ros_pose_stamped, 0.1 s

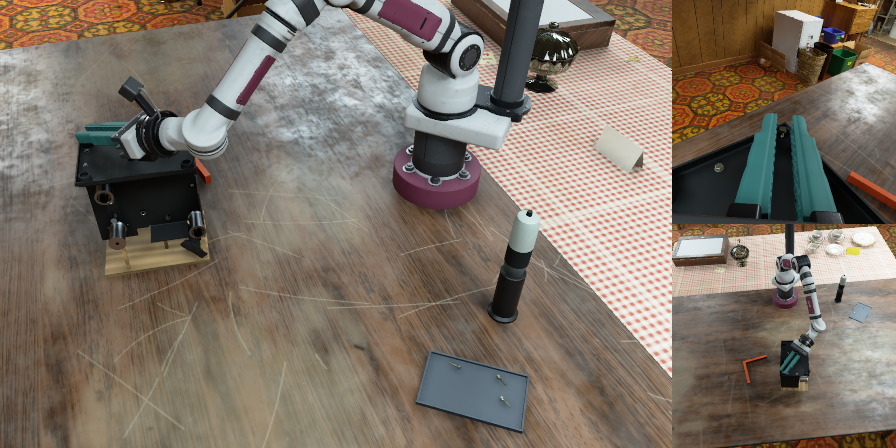R 392 -475 212, -1 -96 -28, -100 0 5, 12. Camera 1024 250 795, -68 -31 -66, -42 91 1
pose: {position: {x: 0.3920, y: -0.4750, z: 0.2123}, orientation: {x: 0.575, y: -0.556, z: 0.410, w: 0.438}}
gripper: {position: 0.0120}

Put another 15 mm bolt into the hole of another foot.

pose: {position: {x: 0.3919, y: -0.4750, z: 0.2124}, orientation: {x: 0.575, y: -0.556, z: 0.410, w: 0.438}}
